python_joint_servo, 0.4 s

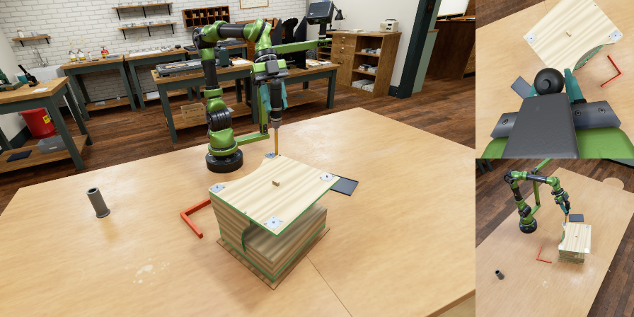R joints -5 -17 13 108 -30 68 10, 351 80 1116, 54 -6 -84, -13 -99 -2, 36. Camera 957 -238 1350, -83 26 -50, 35 93 -9
arm.servo_j([-0.080, -0.290, 0.226, 1.884, -0.517, 1.194, 0.176])
arm.gripper.move(0.036)

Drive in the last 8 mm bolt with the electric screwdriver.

arm.servo_j([-0.077, -0.305, 0.204, 1.839, -0.529, 1.281, 0.103])
arm.gripper.move(0.026)
